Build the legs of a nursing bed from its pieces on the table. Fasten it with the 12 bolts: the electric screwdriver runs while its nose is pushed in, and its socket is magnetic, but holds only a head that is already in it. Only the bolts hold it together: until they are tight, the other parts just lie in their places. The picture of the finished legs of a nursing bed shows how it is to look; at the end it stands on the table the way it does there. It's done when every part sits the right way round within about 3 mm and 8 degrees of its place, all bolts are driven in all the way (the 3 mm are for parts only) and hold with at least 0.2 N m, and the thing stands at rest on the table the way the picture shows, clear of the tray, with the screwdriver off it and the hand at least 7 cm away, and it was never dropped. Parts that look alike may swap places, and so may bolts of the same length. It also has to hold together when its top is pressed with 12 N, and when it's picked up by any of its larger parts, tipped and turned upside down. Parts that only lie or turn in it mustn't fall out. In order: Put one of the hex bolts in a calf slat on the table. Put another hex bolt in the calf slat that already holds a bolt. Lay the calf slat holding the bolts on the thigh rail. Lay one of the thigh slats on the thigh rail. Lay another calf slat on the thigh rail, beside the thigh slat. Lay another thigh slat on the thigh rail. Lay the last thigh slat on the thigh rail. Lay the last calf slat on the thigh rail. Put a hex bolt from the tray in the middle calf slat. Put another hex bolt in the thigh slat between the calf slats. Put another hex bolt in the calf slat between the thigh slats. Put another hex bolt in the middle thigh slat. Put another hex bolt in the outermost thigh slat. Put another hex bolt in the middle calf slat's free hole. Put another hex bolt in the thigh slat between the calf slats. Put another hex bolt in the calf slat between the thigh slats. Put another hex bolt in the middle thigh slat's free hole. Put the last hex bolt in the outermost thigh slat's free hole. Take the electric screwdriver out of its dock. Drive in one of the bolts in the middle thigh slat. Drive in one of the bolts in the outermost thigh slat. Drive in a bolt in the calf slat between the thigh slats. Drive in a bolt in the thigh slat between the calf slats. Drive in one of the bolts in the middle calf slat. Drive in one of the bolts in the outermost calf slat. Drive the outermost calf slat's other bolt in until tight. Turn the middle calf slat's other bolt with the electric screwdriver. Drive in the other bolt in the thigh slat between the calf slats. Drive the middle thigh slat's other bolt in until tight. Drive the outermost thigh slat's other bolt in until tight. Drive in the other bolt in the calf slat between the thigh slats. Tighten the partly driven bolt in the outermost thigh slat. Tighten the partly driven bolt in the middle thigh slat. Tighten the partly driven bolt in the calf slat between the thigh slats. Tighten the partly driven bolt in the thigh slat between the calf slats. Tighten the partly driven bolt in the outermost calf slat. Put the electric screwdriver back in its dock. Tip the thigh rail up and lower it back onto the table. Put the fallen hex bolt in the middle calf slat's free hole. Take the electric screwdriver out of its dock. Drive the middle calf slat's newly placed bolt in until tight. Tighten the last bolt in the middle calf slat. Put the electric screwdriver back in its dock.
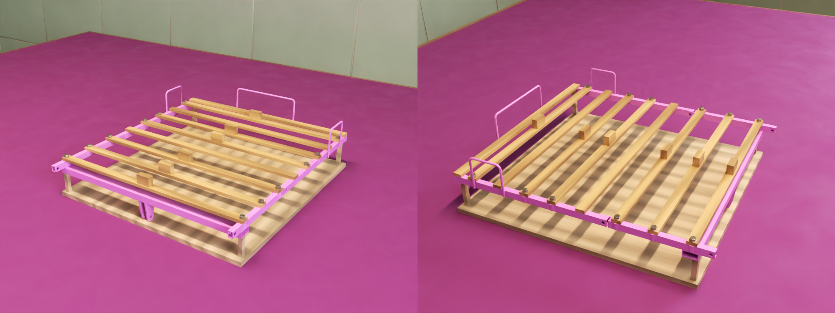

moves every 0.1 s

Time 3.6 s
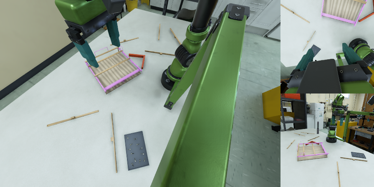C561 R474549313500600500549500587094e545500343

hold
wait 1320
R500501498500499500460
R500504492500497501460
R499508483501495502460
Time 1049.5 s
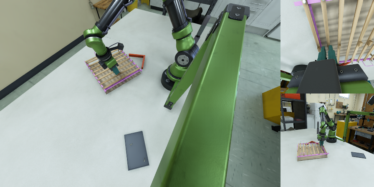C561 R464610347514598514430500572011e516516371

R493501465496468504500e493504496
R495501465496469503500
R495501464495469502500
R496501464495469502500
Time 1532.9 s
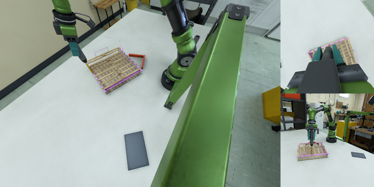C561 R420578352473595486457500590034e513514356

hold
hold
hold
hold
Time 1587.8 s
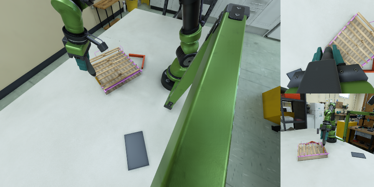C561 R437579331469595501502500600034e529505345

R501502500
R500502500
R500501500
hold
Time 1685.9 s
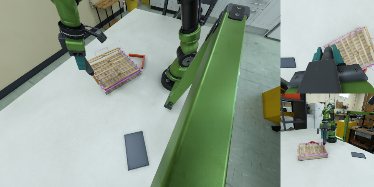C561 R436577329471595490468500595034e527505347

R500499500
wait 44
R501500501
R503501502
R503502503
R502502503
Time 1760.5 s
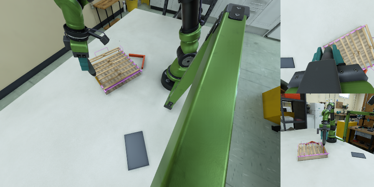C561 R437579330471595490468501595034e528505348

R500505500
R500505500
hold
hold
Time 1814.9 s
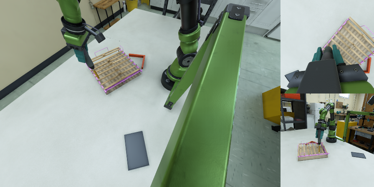C561 R434577341469595501504500600034e527506348

R507494503
R515489506
R528485511
R538483515
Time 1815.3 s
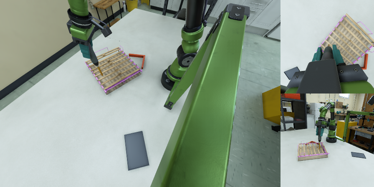C561 R442573345469595501504500600034e534503348

R544487517
R546492517
R549496518
R551498518
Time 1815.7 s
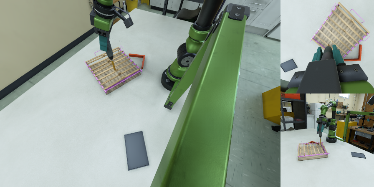C561 R459570351469595501504500600034e553499347

R551500517
R550502516e546504497
R549504516
R546507515
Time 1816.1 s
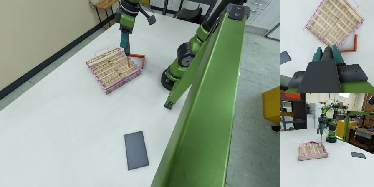C561 R483571359469595501504501600034e574501345

R541511514
R533513512
R520511508
R509508503
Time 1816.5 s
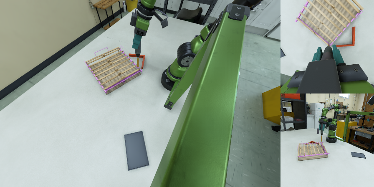C561 R494576363469595501504501600034e585505344

hold
R501500500
hold
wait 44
R501500501
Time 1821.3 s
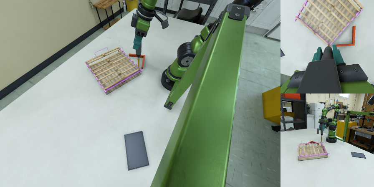C561 R495577363469595501504500600034e586505344

R503500501
R504500501
R505500501
R504501501
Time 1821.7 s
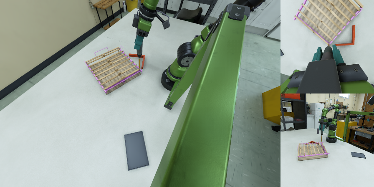C561 R496577364469595501504500600034e587505343

R502502501
R501503500
R500503500
R500503500
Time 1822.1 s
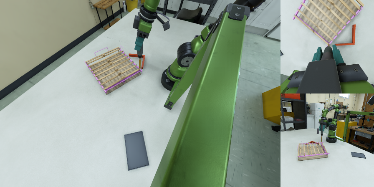C561 R497579364469595501504500600034e587505343

R500503500
R500502500
R500503500
R500504500
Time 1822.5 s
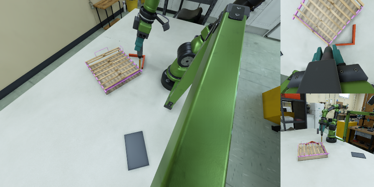C561 R497579364470595501504500600034e587505343

R500505500
R500506500
R500506500
hold
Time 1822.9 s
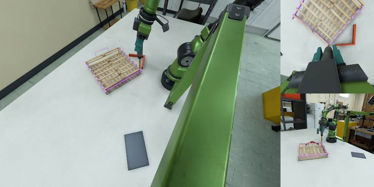C561 R496580364470595501504501600034e586505343

R500504499
hold
hold
R501504500
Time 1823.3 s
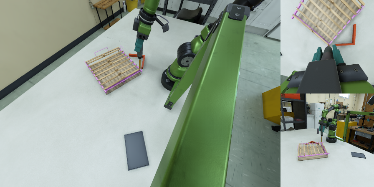C561 R496580364470595501504500600034e586505343

hold
hold
hold
hold
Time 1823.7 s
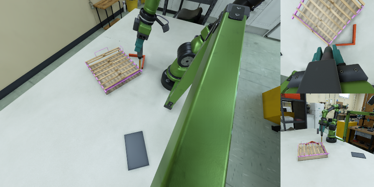C561 R497581364470595501504500600034e586505343

hold
hold
R500504500
hold
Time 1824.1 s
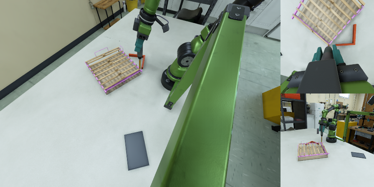C561 R497581364470595501504501600034e586505343

hold
hold
R500504500
hold
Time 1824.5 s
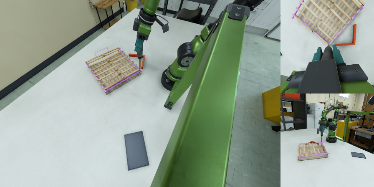C561 R496581364470595500503501600034e586505343

hold
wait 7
R501502499500499500500
R501500499500496500500
R501498499500495500500
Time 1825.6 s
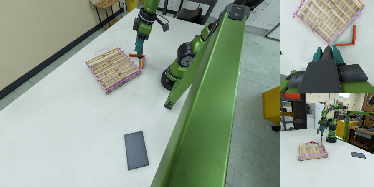C561 R497580364470595499500501600034e586505344

R500497499
R500497499
R499494500
R498492502
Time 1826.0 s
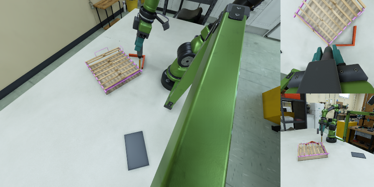C561 R496579364470595499499500600034e587505344

R496493504
R496496504
hold
hold
hold
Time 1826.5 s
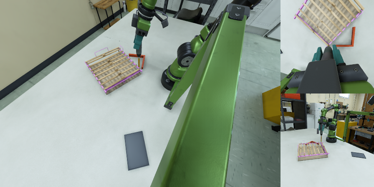C561 R495577365470595499499501600034e585504344

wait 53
R499498503
R496496507
R493495511
R491496513
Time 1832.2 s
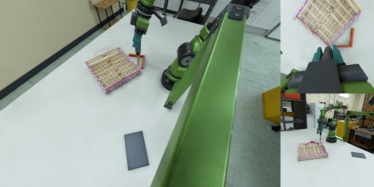C561 R494576368470595499499501600034e583504345

R491499513
R493501509
R496502505
R498503502
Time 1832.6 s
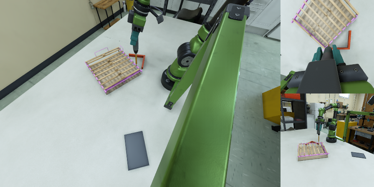C561 R491577371470595499499501600034e578502346

R499503501
R500503500
R501503500
R501503499
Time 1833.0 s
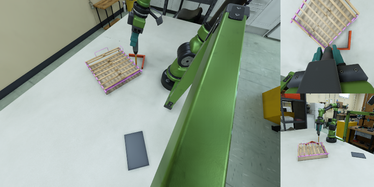C561 R490579372470595499499501600034e578502346

R500502500
R500503500
R500504500
R500505500
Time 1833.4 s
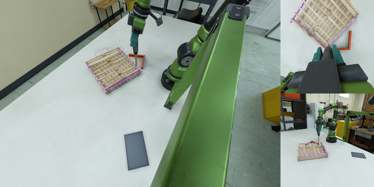C561 R490579372470595499499501600034e577502346

hold
R500504499
R500504499
hold
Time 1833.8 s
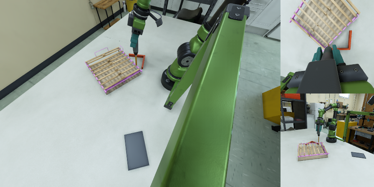C561 R490580372470595499499501600034e577502346

hold
R500503500
hold
hold
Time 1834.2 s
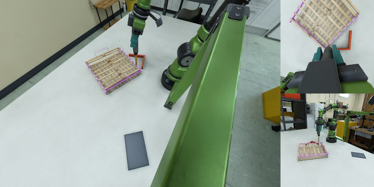C561 R490580372470595499499501600034e577502346

R500503500
hold
hold
R500503500
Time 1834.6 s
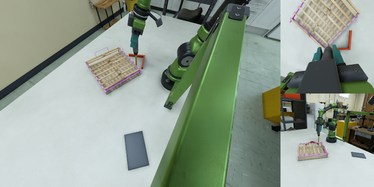C561 R490580372470595499499501600034e577502346

hold
R500503499
hold
hold
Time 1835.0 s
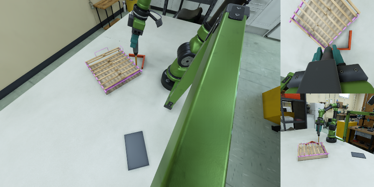C561 R490580372470595499499500600034e577502346

R500503500
hold
hold
hold
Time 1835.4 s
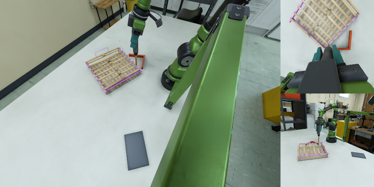C561 R490580372470595499499501600034e577502346

hold
R500503499
hold
R500504500
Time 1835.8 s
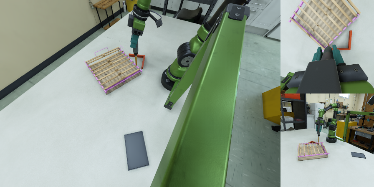C561 R490580372470595499498500600034e577502346

hold
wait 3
R500504499
hold
hold
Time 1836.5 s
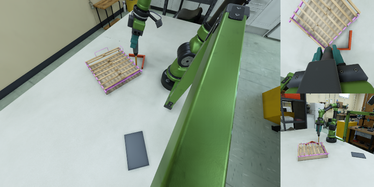C561 R490581372470595499499500600034e577502346

hold
R500504500
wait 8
R500503500500499501500
R501501499500497501500
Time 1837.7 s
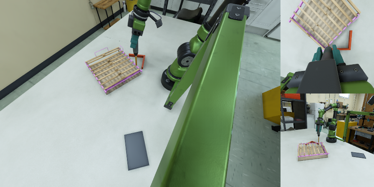C561 R490581372470595499498501600034e577502346

R501499499500495501500
R500498499500496500500
R500497500500498500500
R500495500
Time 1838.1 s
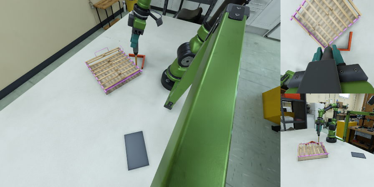C561 R491580371470595497493500600034e577502347

R500493501
R498492503
R496494505
R497496504
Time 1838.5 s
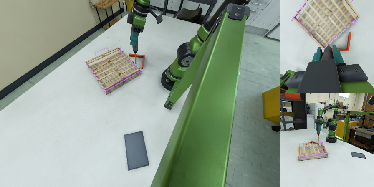C561 R490577373470595497493500600034e577502347

hold
hold
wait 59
R498498503
R496497506
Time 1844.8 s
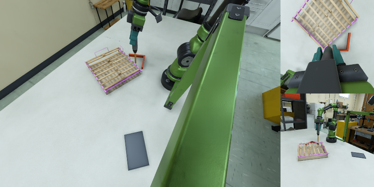C561 R489577373470595497493500600034e576502347

R492497510
R489499514501500499500
R490501513
R494503508
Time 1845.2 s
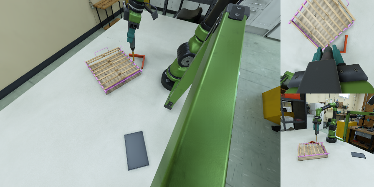C561 R485577378471596498493500600034e570500348

R497503504
R499502501
R500502499
R500503499
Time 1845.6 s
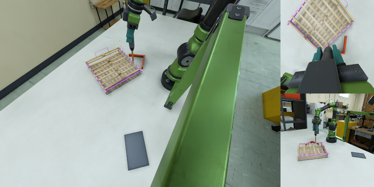C561 R485578379471596498493500600034e569500348

R500503499
R500502500
R500502500
R500504500
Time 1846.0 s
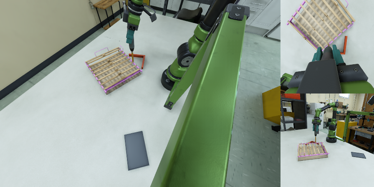C561 R484579379470595498493500600034e568500348

R500505500
R501505500
R501505500
R500504500
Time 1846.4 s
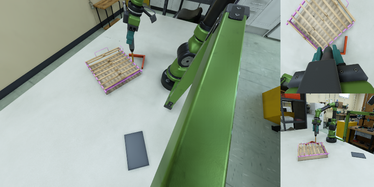C561 R484580379470595498493500600034e568500348

R500505500
hold
hold
hold
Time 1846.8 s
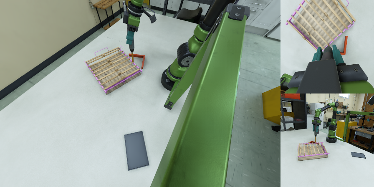C561 R484580379471596498493500600034e568500348

hold
R500504500
hold
hold
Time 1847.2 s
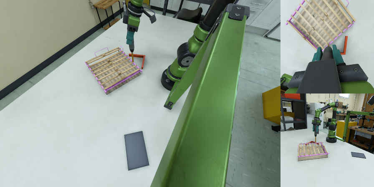C561 R484581379471596498493500600034e567500348

hold
R500504500
hold
hold
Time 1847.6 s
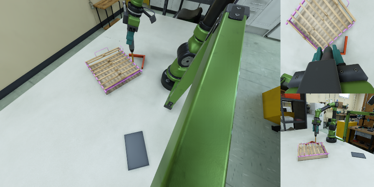C561 R484581379471596498492500600034e567500348

hold
R501504499
hold
hold
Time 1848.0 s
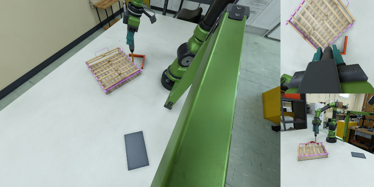C561 R484581379470596498493500600034e568500348

hold
hold
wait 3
R500502500500498500500
R500499499500495500500
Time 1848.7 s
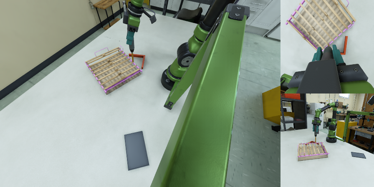C561 R484581379470596498493500600034e567500348

R500497499500495500500
R500497500
R500496500
R500493500
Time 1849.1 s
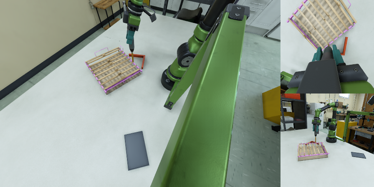C561 R484580379471596497488500599034e568500349

R499492502
R497494506
R497496506
hold
